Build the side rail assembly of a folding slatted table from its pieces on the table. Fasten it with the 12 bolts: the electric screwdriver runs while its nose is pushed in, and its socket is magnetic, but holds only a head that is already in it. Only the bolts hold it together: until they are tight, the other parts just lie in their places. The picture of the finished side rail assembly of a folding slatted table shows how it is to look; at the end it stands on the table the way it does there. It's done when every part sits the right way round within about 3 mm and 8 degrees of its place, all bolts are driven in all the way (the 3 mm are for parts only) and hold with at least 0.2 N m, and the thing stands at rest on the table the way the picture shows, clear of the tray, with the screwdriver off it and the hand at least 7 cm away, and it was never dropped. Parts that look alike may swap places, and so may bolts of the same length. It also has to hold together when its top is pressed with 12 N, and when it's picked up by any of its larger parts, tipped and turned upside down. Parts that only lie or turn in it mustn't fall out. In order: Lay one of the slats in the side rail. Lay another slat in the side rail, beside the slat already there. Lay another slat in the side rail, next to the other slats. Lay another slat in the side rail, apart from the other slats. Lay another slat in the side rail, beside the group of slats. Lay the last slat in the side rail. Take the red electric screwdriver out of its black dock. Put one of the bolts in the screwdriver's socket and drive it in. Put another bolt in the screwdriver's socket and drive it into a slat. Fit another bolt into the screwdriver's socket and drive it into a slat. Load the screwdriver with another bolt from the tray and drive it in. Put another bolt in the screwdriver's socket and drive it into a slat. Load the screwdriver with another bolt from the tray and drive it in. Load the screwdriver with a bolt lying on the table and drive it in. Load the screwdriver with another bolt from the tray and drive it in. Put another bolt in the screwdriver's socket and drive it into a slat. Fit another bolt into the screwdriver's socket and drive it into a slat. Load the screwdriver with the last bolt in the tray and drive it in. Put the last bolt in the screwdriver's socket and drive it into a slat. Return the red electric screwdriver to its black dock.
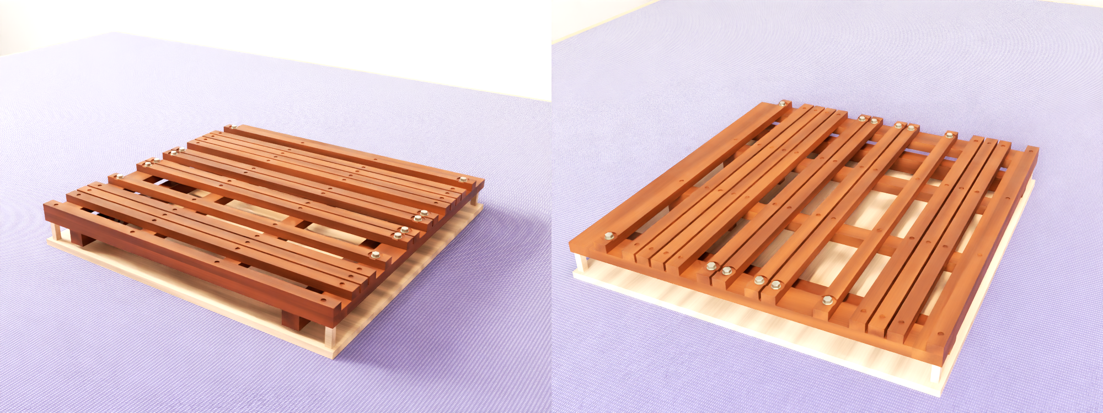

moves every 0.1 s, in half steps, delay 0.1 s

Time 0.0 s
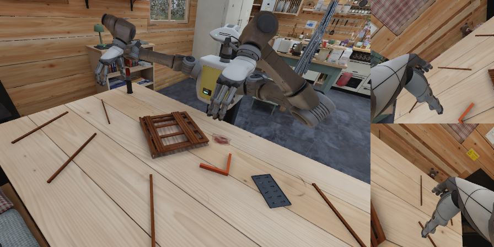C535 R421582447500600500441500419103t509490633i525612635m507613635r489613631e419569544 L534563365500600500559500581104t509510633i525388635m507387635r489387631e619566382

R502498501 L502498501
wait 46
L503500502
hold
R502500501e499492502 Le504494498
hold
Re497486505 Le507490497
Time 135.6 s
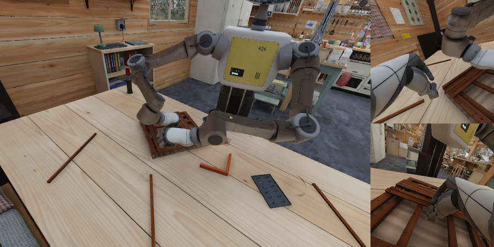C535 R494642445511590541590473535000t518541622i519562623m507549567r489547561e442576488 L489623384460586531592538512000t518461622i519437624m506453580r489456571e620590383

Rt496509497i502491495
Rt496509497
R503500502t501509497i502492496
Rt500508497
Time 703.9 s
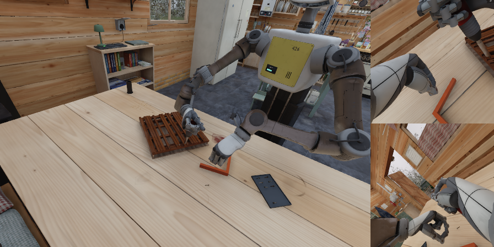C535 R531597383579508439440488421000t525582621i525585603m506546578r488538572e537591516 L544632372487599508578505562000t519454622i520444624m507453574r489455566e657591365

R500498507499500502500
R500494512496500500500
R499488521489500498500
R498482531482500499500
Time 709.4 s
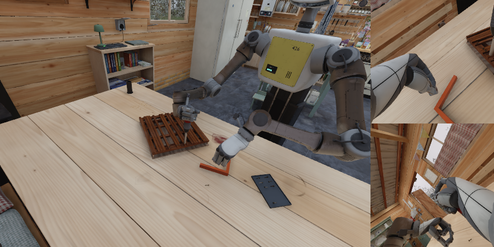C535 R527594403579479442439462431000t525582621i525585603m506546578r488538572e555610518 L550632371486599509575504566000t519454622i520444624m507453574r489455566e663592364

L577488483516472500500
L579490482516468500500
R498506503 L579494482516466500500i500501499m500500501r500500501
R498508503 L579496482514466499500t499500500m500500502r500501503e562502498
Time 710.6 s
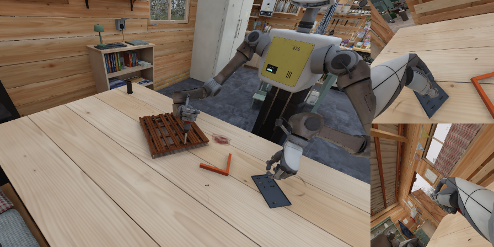C535 R527594403579480442439462431000t525582621i525585603m506546578r488538572e555610518 L598632360470593521511482598000t518459622i519439623m507453580r489456571e703595369

L533564496505468499500
R498506503 L519564500501476498500
L509552501501484498500e498524520
R498506503 L503536502
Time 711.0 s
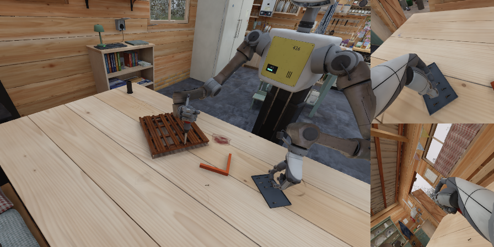C535 R527594403579480442439462430000t525582621i525585603m506546578r488538572e555610517 L603645359467593518492478597000t518459622i519439623m506453580r489456571e706602376

L502520501
L500512500
R500506504 L499508502500498500500
R500508504 L499504502
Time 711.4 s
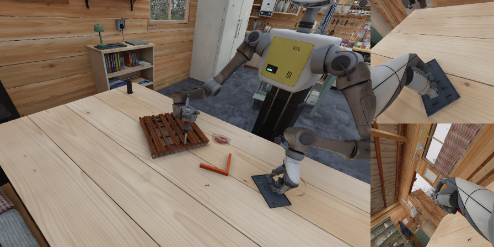C535 R527595403579480442439462430000t525582621i525585603m506546578r488538572e555610517 L603648359467593518491478597000t518459622i519439623m506453580r489456571e706603377

L501502503
hold
L500500500
L500500500
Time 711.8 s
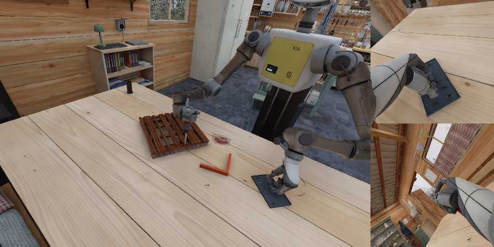C535 R527595403579480442439462430000t525582621i525585603m506546578r488538572e555610517 L603649359467593518491478597000t518459622i519439623m506453580r489456571e706604377

hold
hold
hold
hold
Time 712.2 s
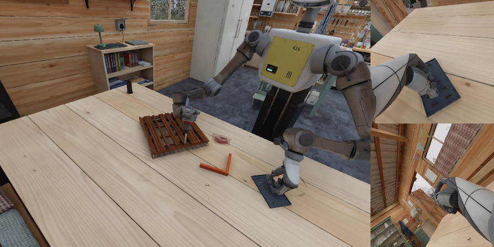C535 R527595403579480442439462430000t525582621i525585603m506546578r488538572e555610517 L603649359467593518491478597000t518459622i519439623m506453580r489456571e706604377

Rm499500496r500502495
hold
hold
hold
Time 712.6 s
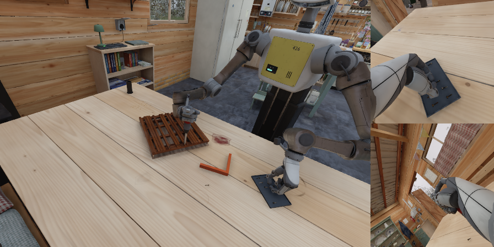C535 R527595403579480442439462430000t525582621i525585603m505545578r488538572e555610517 L603649359467593518491478597000t518459622i519439623m506453580r489456571e706604377

R500508504
hold
hold
hold
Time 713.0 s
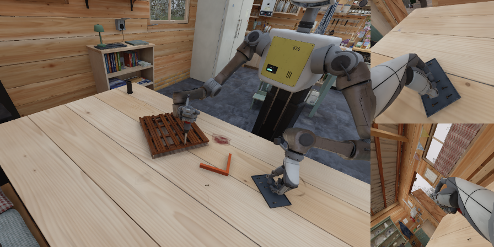C535 R527595403579480442439462430000t525582621i525585603m505545578r488538572e555610517 L604649359467593518491478597000t518459622i519439623m506453580r489456571e706604377

hold
hold
hold
hold
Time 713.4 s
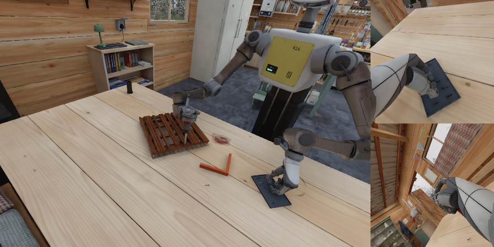C535 R527595403579480442439462430000t525582621i525585603m505545578r488538572e555610517 L603649359467593518491478597000t518459622i519439623m506453580r489456571e706604377

hold
hold
hold
hold
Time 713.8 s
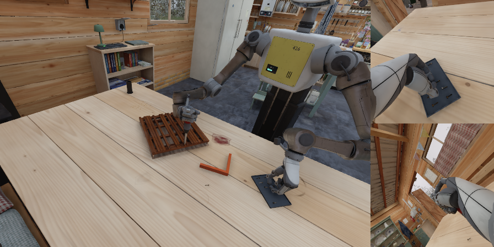C535 R527595403579480442439462430000t525582621i525585603m505545578r488538572e555610517 L603649359467593518491478597000t518459622i519439623m506453580r489456571e706604377

hold
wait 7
L499496502
L499486502500506500500
L499478502499512502500
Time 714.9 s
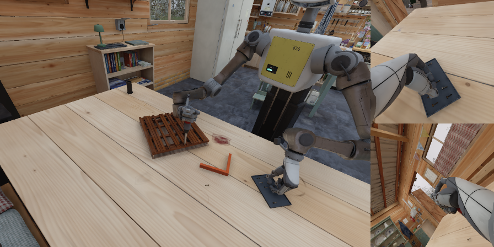C535 R527595403579480442439462430000t525582621i525585603m505545578r488538572e555610517 L603649359467593518491478597000t518459622i519439623m506453580r489456571e706603377

L499480502499522502500
L497484501499532502500
R499508502 L496488500500538500500
L496490500499540502500e517458471
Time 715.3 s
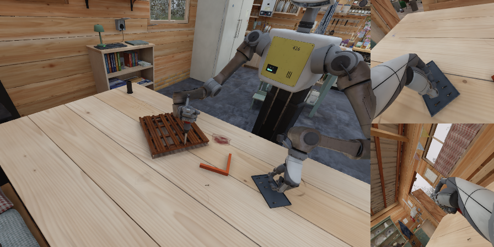C535 R527595403579480442439462430000t525582621i525585603m505545578r488538572e555610517 L603645359470593523509479597000t518459622i519439623m506453580r489456571e710597373

L496492500499540502500
L497492501501538503500
L496494500501538503500
L495494501501538503500
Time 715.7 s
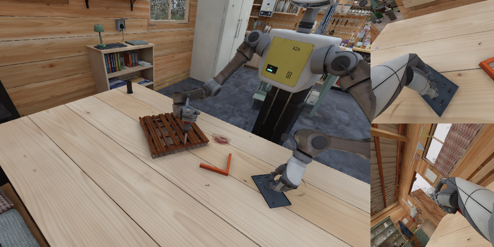C535 R527595403579480442439462430000t525582621i525585603m505545578r488538572e555610517 L602644359477592531537479591000t518459622i519439623m506453580r489456571e713589367

L493494503502538501500
L493496503500538500500
L492496502499538502500
L492498502501538503500
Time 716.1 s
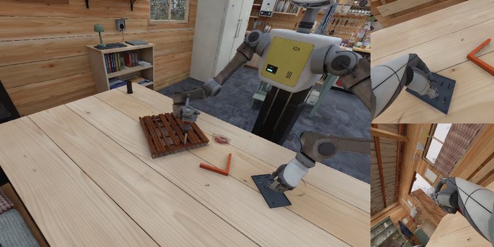C535 R527595403579480442439462430000t525582621i525585603m505545578r488538572e555610517 L601643359486592536561480577000t518459622i519439623m506453580r489456571e712581363

L492498502501538503500
L492498502499538502500
L491498504499540502500
L492498502502538501500
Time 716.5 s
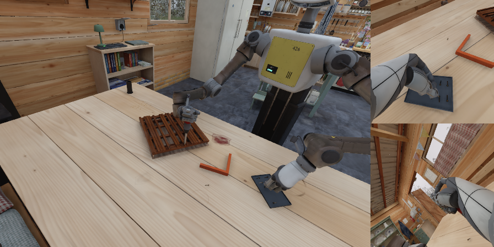C535 R527595403579480442439462430000t525582621i525585603m505545578r488538572e555610517 L600643359494592538578481559000t518459622i519439623m506453580r489456571e710576360

L493498503502538501500
L492498505499538502500
L492496505499538502500
L492498505500538500500
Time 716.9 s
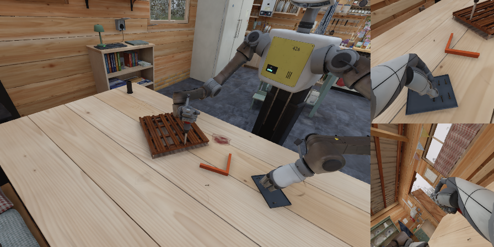C535 R527595403579480442439462430000t525582621i525585603m505545578r488538572e555610517 L598643360505592538593482531000t518459622i519439623m506453580r489456571e704569355

L491498504500538500500
L491498504500538500500
L491498504499538502500
L491498507499540502500
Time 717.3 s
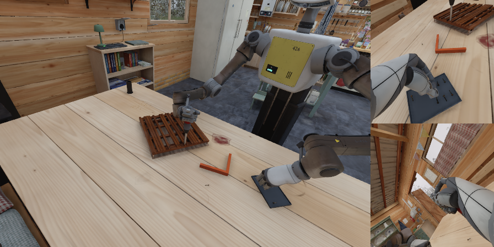C535 R527595403579480442439462430000t525582621i525585603m505545578r488538572e555610517 L597643360514592536598482508000t518459622i519439623m506453580r489456571e699568353

L491496507502540501500
L491496507500538500500
L492498505500538500500
L492498505500538500500
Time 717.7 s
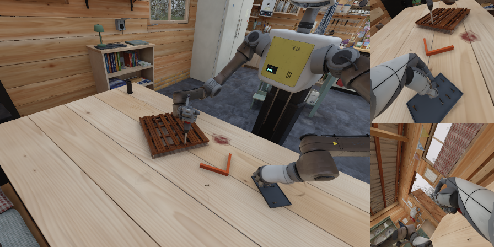C535 R527595403579480442439462430000t525582621i525585603m505545578r488538572e555610518 L595643361523593530596483479000t518459622i519439623m506453580r489456571e691568352

L492498505499538502500
L491498507499538502500
L491498507500538500500
L491498507500538500500
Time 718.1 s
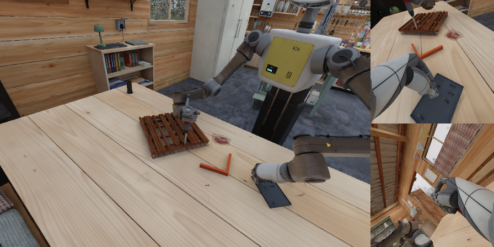C535 R527595403579480442439462430000t525582621i525585603m505545578r488538572e555611518 L594643362530593522585485450000t518459622i519439623m506453580r489456571e681571352

L492498505499538502500
L494500506500538500500
L494500506500538500500e451498503
L494500506497538501500
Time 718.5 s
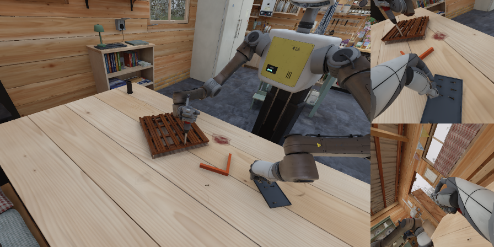C535 R527595403579480442439462430000t525582621i525585603m505545578r488538572e555610518 L593643362534593513568485428000t518459622i519439623m506453580r489456571e672571352

L494500506497538501500
L496502507500540500500
L496502507500540500500
L494504506500538500500
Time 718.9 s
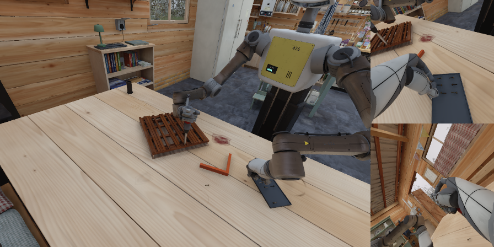C535 R527595403579480442439462430000t525582621i525585603m505545578r488538572e555610518 L592644363535594503544486412000t518459622i519439623m506453580r489456571e664571353

L496504507500538500500
L497504505499538502500
L500506504499538502500
L498508503497534501500
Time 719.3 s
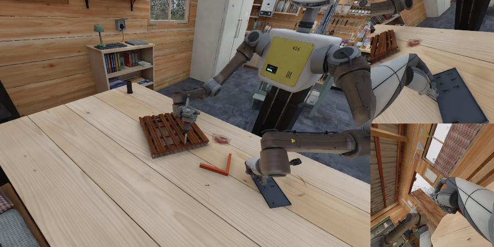C535 R527595403579480442439462430000t525582621i525585603m505545578r488538572e555610518 L591645363533594493518486403000t518459622i519439623m506453580r489456571e657572355

L498510503498524499500
L501512503498514499500
L501510503500506500500
L501506503500502500500
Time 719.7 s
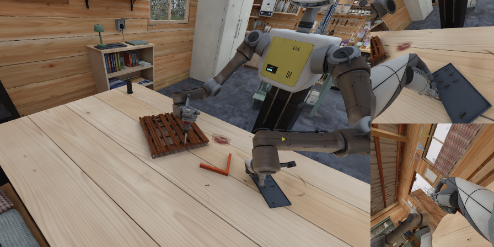C535 R527595403579480442439462430000t525582621i525585603m505545578r488538572e555610518 L591648363532594487503485401000t518459622i519439623m506453580r489456571e654574356

L501504503
hold
L499502502
hold
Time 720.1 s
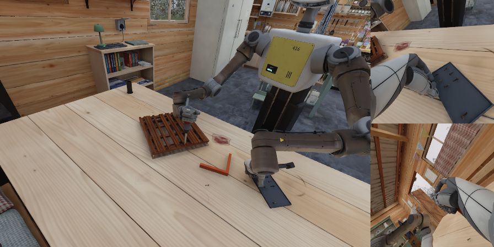C535 R527595403579480442439462430000t525582621i525585603m505545578r488538572e555610518 L591649363532594487502485401000t518459622i519439623m506453580r489456571e654574357

hold
hold
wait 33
L502486501500496500500
L500474500500488500500
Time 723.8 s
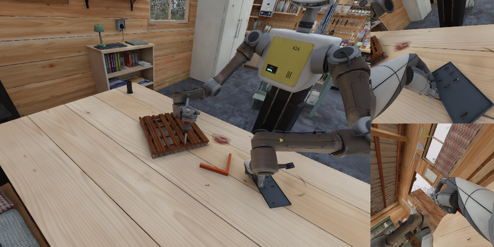C535 R527595403579480442439462430000t525582621i525585603m505545578r488538572e555610518 L591648363532594487503485401000t518459622i519439623m506453580r489456571e654574356

L500470500500478500500
L499476502501470498500
L501482498501464498500
L500484500501462498500e524490491
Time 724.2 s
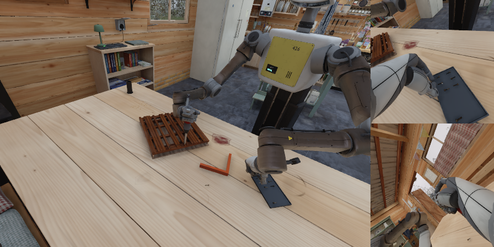C535 R527595403579480442439462430000t525582621i525585603m505545578r488538572e555610518 L591643363534594494523486404000t518459622i519439623m506453580r489456571e659572354

L501486498501462498500
L501486498500462500500
L503488499500462500500
L503488499501462498500
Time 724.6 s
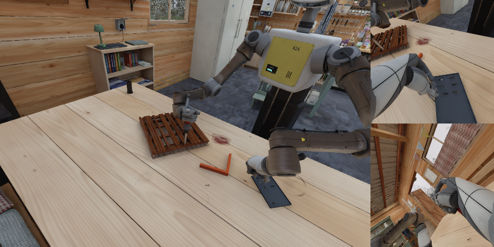C535 R527595403579480442439462430000t525582621i525585603m505545578r488538572e555610518 L591640363535593504549485414000t518459622i519439623m506453580r489456571e666570352

L502488497501462498500
L504488498500462500500
L505486499498462499500
L505488499501462498500
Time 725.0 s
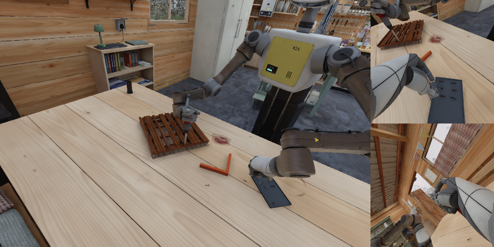C535 R527595403579480442439462430000t525582621i525585603m505545578r488538572e555610517 L592638362534593514571484431000t518459622i519439623m506453580r489456571e674568351

L505488499501462498500
L508490498500462500500
L508490498500462500500
L511492497500462500500e540484496
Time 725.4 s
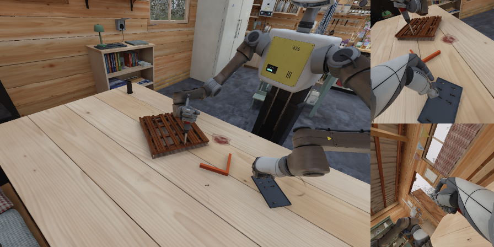C535 R527595403579480442439462430000t525582621i525585603m505545578r488538572e555610517 L593636362530593522585484451000t518459622i519439623m506453580r489456571e681567351

L511492497500462500500
L511494497501462498500
L511496497501462498500
L513498498500462500500
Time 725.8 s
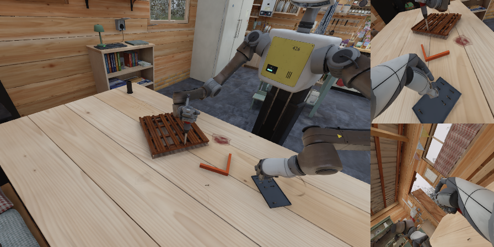C535 R527595403579480442439462430000t525582621i525585603m505545578r488538572e555610518 L595635361524592530596483477000t518459622i519439623m506453580r489456571e690564350

L513498498500462500500
L514498497498462499500
L512498496499462497500
L513500498501462498500
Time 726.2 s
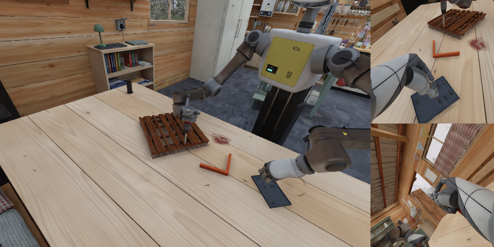C535 R527595403579480442439462430000t525582621i525585603m505545578r488538572e555610517 L598634360515592535598482504000t518459622i519439623m506453580r489456571e698561351

L513500498500462500500
L514502499500462500500
L513502498498462499500
L513504498499462497500
